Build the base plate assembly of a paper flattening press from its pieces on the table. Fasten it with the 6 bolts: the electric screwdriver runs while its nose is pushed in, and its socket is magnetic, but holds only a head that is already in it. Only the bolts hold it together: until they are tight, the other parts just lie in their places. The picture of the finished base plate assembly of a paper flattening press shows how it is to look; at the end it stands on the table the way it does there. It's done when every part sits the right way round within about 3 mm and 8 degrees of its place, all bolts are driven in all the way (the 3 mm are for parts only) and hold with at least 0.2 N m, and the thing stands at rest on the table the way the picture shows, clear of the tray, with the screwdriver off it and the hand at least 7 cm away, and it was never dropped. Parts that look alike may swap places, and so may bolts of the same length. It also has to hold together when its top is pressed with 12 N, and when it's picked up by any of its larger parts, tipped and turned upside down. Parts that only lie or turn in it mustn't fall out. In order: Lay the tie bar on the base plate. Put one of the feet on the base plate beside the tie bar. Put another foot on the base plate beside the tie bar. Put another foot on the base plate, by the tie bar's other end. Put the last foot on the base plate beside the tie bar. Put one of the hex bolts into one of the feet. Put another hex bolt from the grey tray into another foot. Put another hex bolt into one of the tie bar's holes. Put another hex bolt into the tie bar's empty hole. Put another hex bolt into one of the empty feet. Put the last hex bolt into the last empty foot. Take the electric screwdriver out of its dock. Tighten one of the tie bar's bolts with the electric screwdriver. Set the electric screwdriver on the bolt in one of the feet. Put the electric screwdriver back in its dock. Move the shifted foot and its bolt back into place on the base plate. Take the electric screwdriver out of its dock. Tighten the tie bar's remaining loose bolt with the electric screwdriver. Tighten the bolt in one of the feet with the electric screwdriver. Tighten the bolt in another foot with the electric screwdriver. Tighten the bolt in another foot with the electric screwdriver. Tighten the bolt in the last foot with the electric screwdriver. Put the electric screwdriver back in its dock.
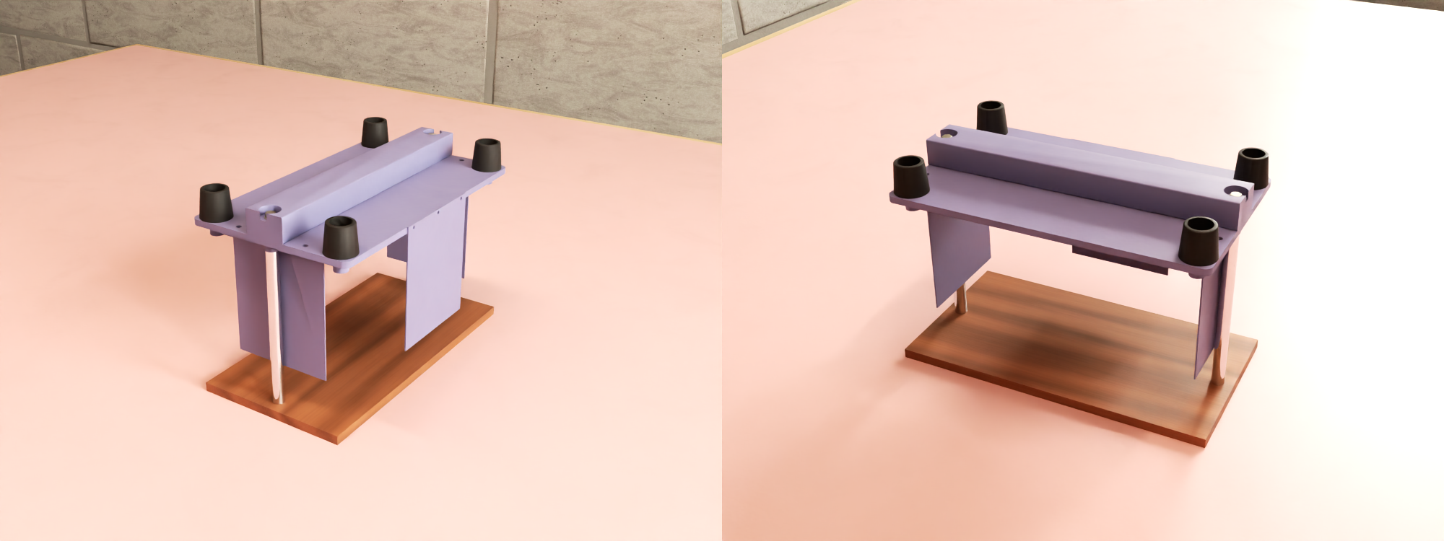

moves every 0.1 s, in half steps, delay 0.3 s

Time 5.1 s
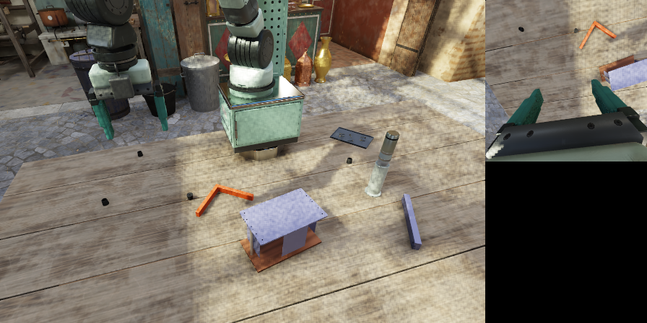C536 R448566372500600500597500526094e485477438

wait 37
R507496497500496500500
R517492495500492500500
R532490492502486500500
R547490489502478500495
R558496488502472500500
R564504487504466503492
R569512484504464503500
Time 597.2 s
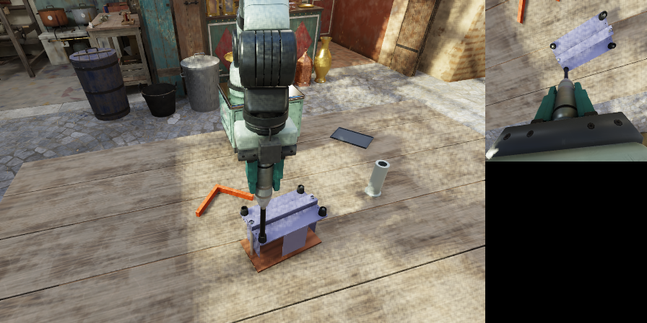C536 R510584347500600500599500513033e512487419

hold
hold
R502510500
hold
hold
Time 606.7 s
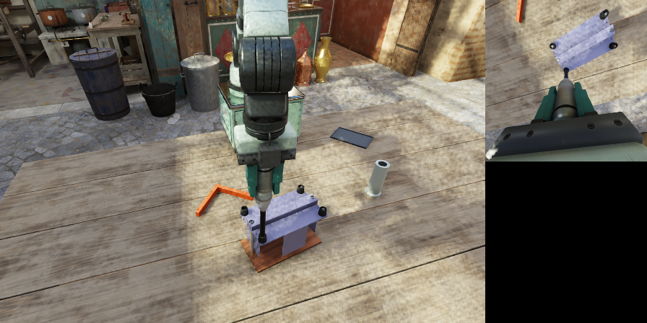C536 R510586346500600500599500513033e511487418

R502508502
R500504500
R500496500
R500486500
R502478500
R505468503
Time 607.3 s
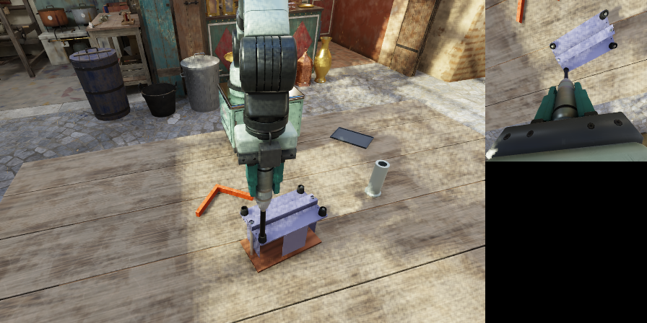C536 R510585346500600500599500513033e511487418

R515470507
R532478513
R547484518
R558490524
R561494529
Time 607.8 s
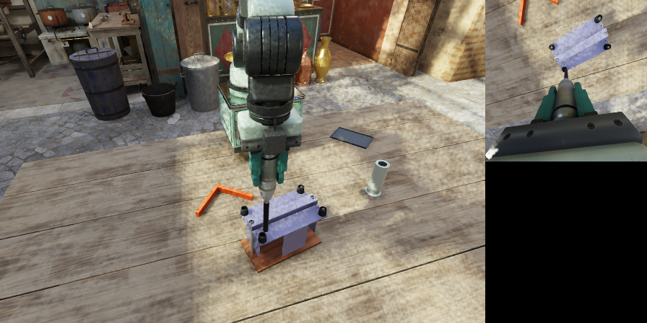C536 R512579348500600500599500513033e511485420

R563494530
R559498529
R561502531
R562506534
R561510531
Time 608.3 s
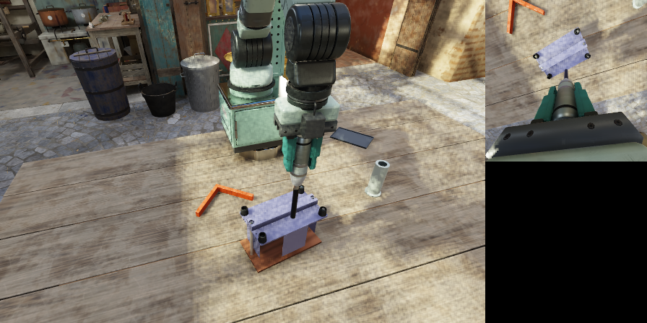C536 R529577355500600500599500513033e517481426

R555510528
R542510523
R524508513
R511504506
hold
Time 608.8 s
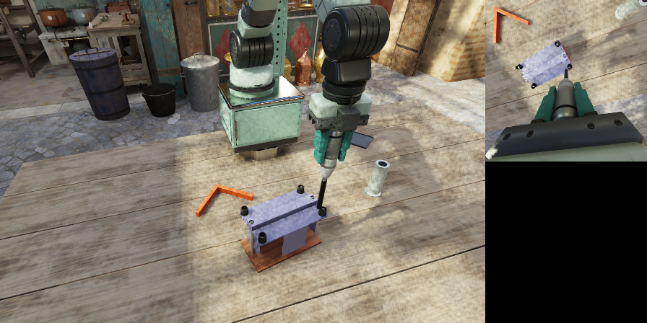C536 R545580363500600500599500513033e524479430

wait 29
R500500500
R500502498
R500504498
R500504498
R500504500
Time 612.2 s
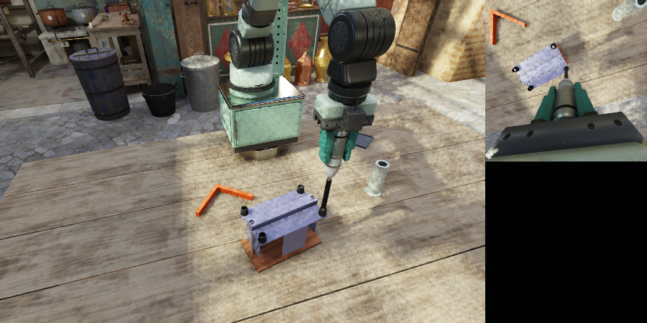C536 R547581364500600500599500513033e525480430

R500504500
hold
R500498500
hold
hold
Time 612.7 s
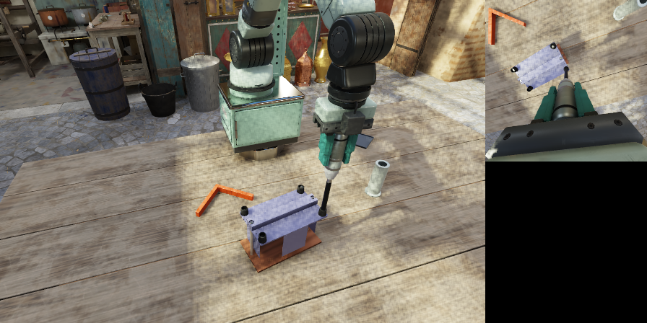C536 R547583364500600500599500513033e525480430

hold
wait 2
R500500500
R500504502
R500510502
R500510502
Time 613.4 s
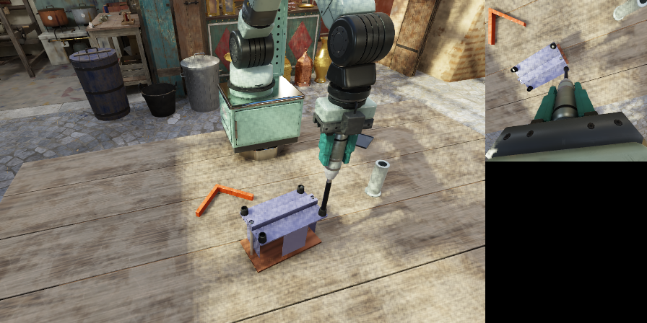C536 R547583364500600500599500513033e525480430

R500508502
hold
R500508502
R500510502
hold
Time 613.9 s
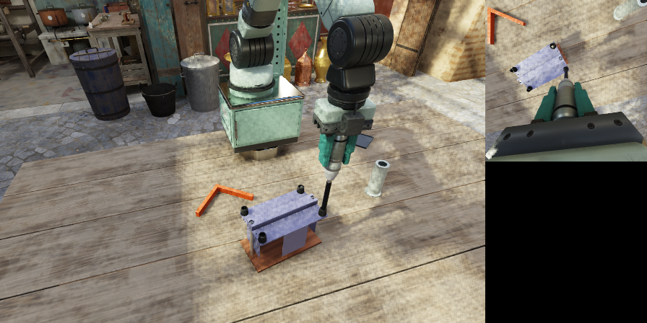C536 R547583364500600500599500514033e525480430

hold
hold
R500508500
R500510500
hold
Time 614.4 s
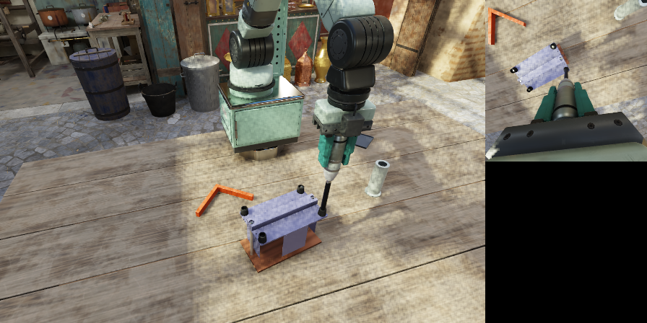C536 R547584364500600500599500513033e526480429

R502508502
hold
R502510502
hold
hold
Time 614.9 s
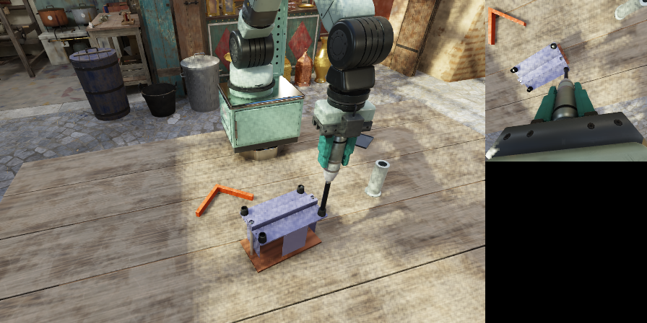C536 R547584364499600500599501513033e526480429

hold
hold
R500510502
hold
hold
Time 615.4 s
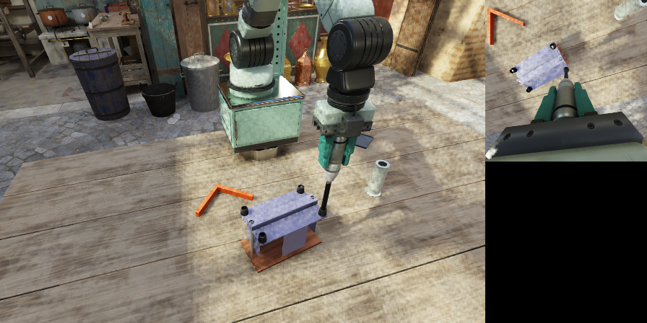C536 R547584364500600500599500514033e526480429

hold
R500510502
hold
hold
hold
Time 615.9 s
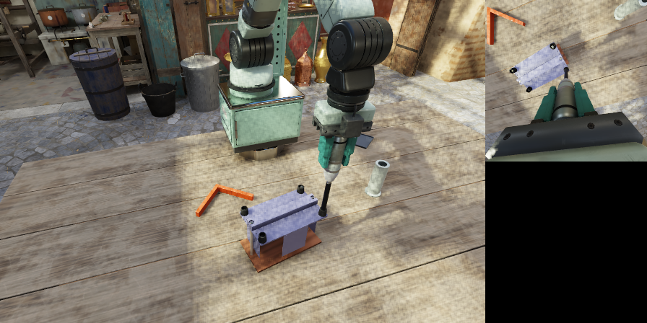C536 R547584364500600500599500514033e526480429

R500510502
hold
hold
hold
hold
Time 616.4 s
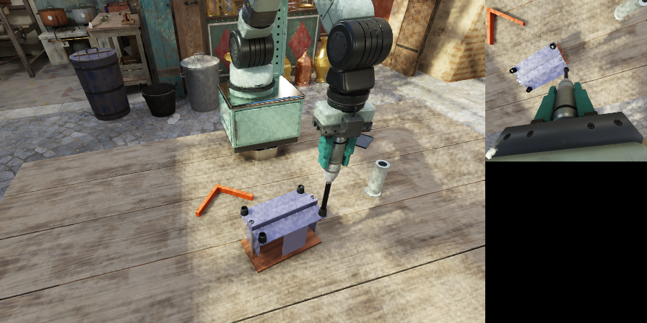C536 R547585364500600500599500514033e526481429

hold
hold
hold
hold
R500510502
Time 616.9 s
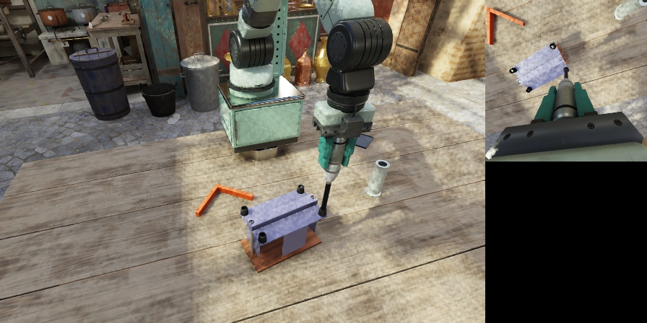C536 R547585364500600500599500514033e526481429

hold
hold
hold
R500510502
hold
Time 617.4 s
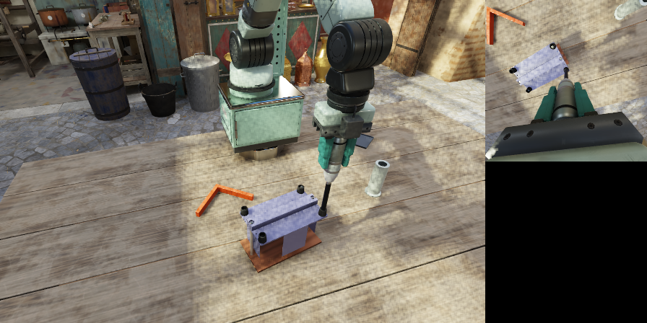C536 R547585364500600500599500514033e526481429

hold
R500510502
hold
hold
hold
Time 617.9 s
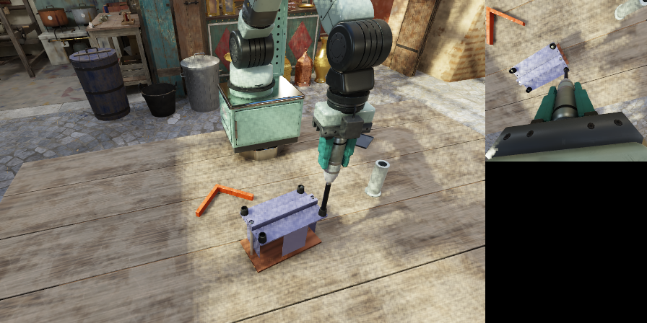C536 R547585364500600500599500514033e526481429

R500510502
hold
hold
R500510502
hold
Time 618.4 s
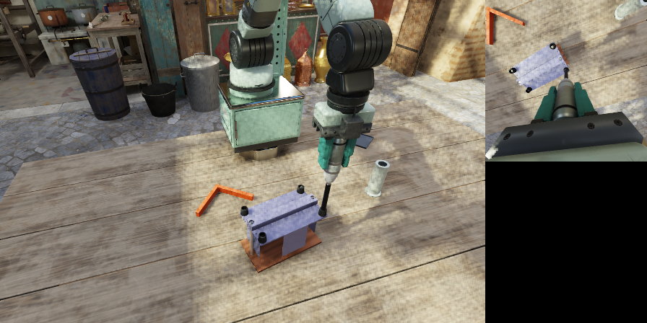C536 R547585364500600500599500514033e526481429

hold
R500510502
hold
hold
R500510502
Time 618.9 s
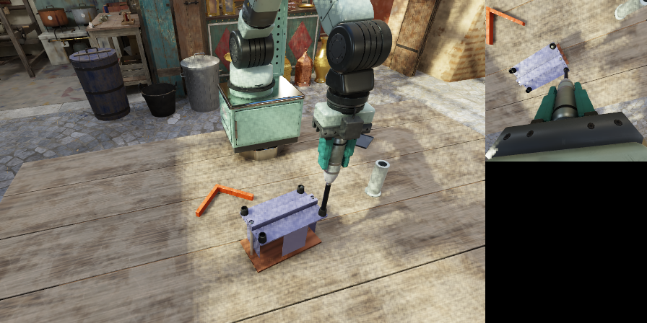C536 R547585364500600500599500514033e526481429

hold
hold
R500510502
hold
hold
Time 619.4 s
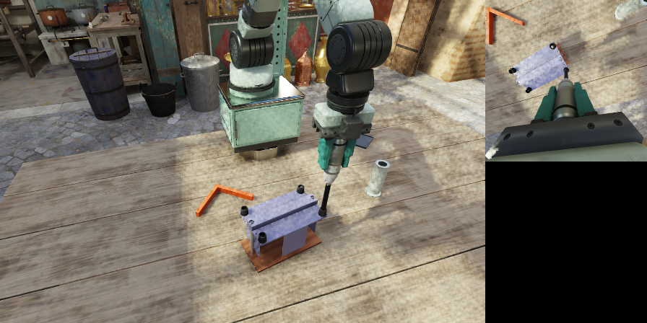C536 R547585364500600500599500514033e526481429

R500510502
hold
R500510502
hold
R500510502
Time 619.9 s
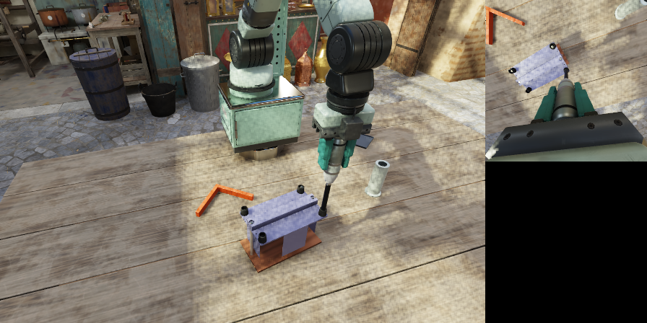C536 R547586364500600500599500514033e526481429

hold
R500512502
R500510502
hold
hold
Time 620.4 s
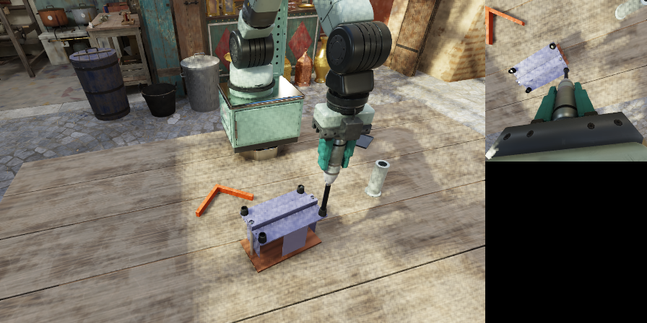C536 R547586364500600500599500514033e526481428

hold
R500510502
hold
hold
hold
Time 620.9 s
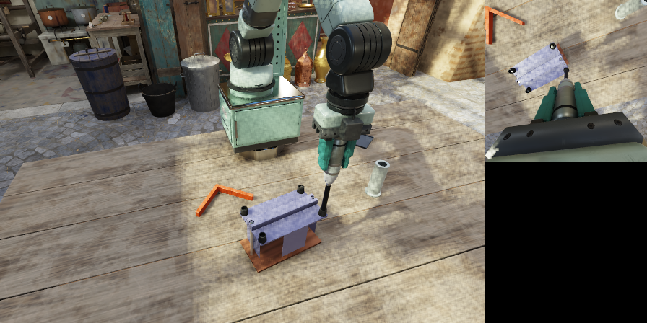C536 R547586364500600500599500514033e526481428

hold
hold
hold
hold
hold
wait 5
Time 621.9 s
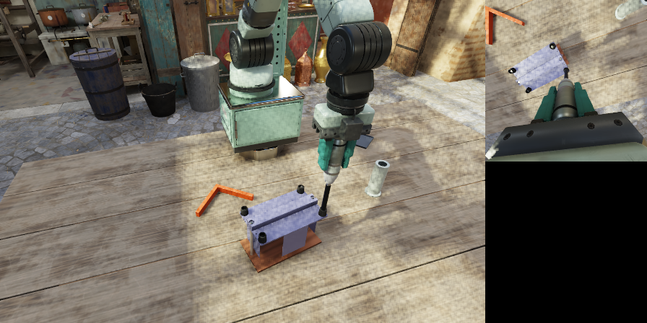C536 R547586364500600500599500514033e526481429

hold
hold
hold
hold
hold
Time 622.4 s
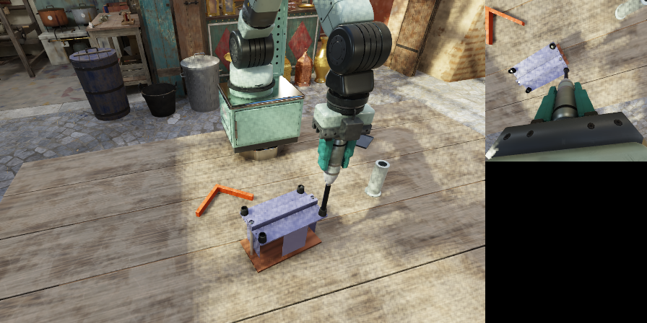C536 R547586364500600500599500514033e526481428

hold
hold
hold
hold
hold
hold
hold
hold
hold
hold
R500512502
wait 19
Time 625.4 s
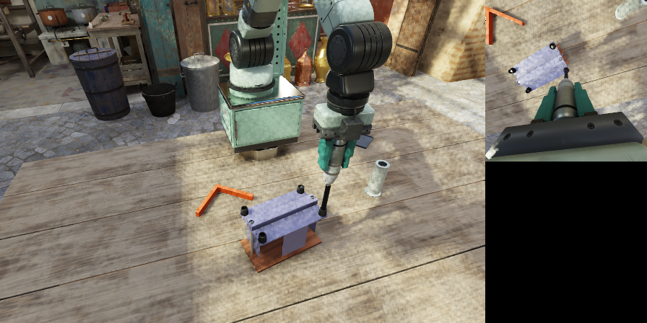C536 R547586364500600500599500514033e526481428

R500510502
R498506502
R500498502
R500488502
R500482502
R499470504
R496468511
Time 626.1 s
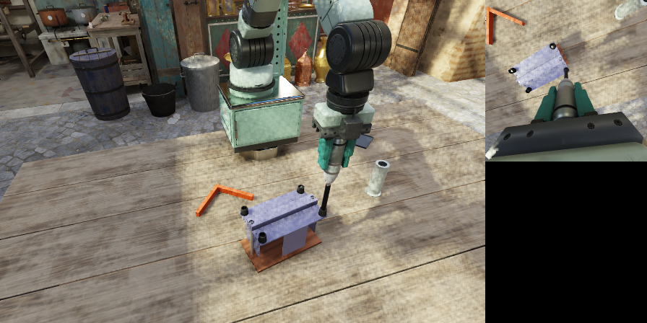C536 R547585364500600500599500514033e526480429

R489474524
R480484539
R475490550
R474496554
R474504556
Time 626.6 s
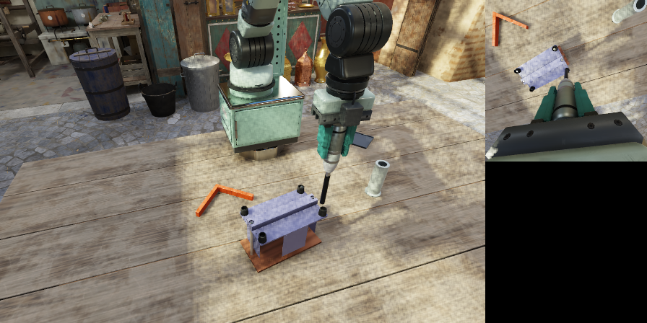C536 R546579367500600500599500513033e524477433

R476510548
R482510537
R489508522
R496504509
hold
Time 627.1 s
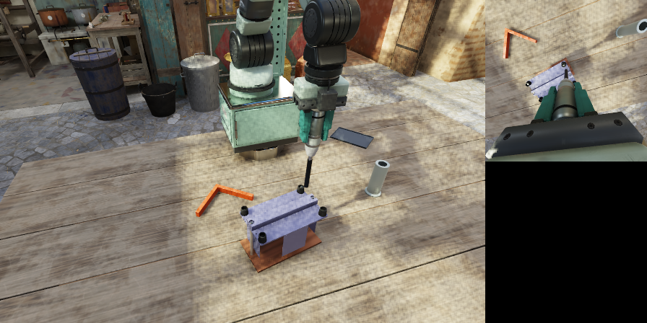C536 R538580382500600500599500514033e519471445

hold
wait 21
R500500500
R500504500
R500506498
R500506498
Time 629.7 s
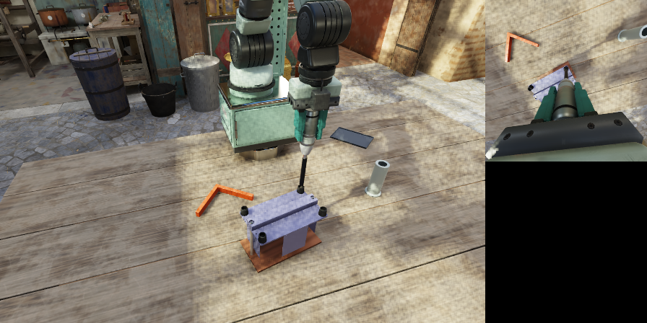C536 R537581384500600500599500513033e519471445

R500506500
R500506500
hold
R500498500
hold
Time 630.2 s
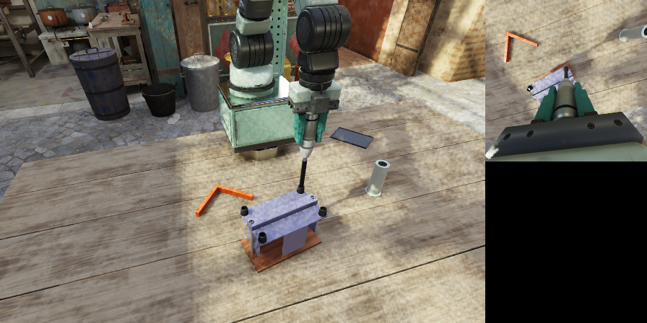C536 R537583384500600500599500514033e520471444

hold
hold
hold
hold
R500502502
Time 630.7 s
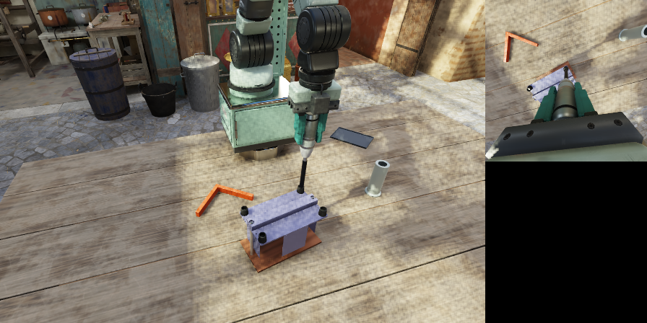C536 R537583384500600500599500513033e520471444

R498506502
R498508502
R500508502
R500506502
R500508502
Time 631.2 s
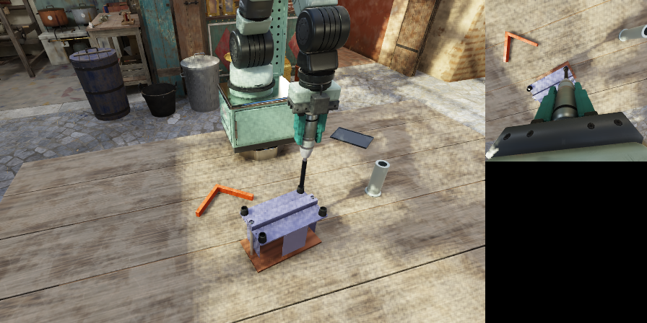C536 R537583384500600500599500514033e519471444

hold
hold
hold
R500508502
hold
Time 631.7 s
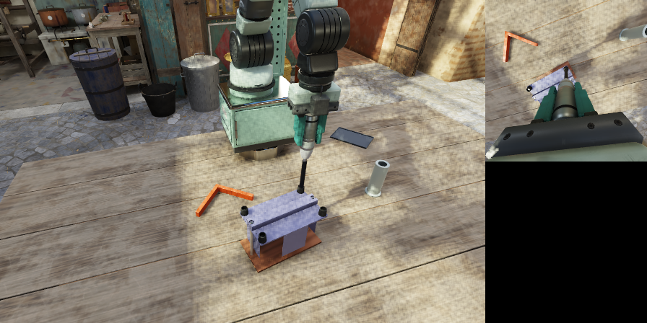C536 R537583384500600500599500514033e520472444

hold
R498508502
hold
hold
hold
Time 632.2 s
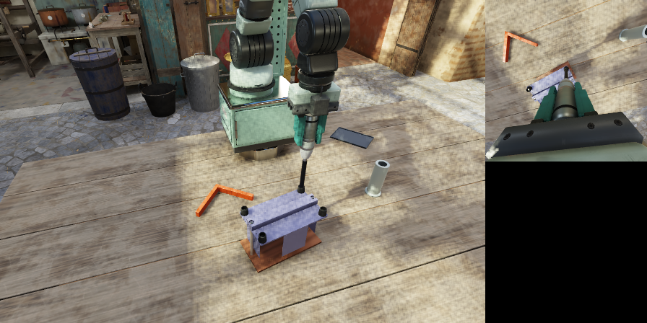C536 R537584384500600500599500514033e520472444

hold
R500508502
R500510502
hold
R498508502
